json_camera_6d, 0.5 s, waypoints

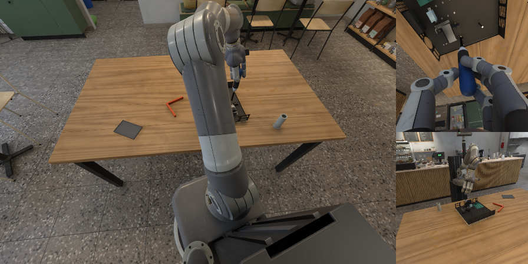R 215 -299 819, 33 48 81, 18 -88 44, 25, tips 0 -17 175, 30 5 173, 0 32 180, -30 8 175. Base. Head -22 57. Camera 781, 0 -55 -84
{"arm": {"position": [0.215, -0.299, 0.819], "rotation": [-0.926, -0.005, 0.377, 0.185, -0.878, 0.442], "gripper": 0.025, "thumb": [0.000, -0.017, 0.175], "index": [0.030, 0.005, 0.173], "middle": [0.000, 0.032, 0.180], "ring": [-0.030, 0.008, 0.175]}, "base": [0.000, 0.000, 0.000], "head": [-0.383, 0.993]}

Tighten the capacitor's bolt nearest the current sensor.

{"arm": {"position": [0.215, -0.289, 0.830], "rotation": [-0.926, -0.005, 0.377, 0.184, -0.879, 0.441], "gripper": 0.010, "thumb": [0.000, 0.002, 0.166], "index": [0.030, 0.005, 0.173], "middle": [0.000, -0.002, 0.168], "ring": [-0.030, 0.009, 0.175]}, "base": [0.000, 0.000, 0.000], "head": [-0.382, 0.994]}
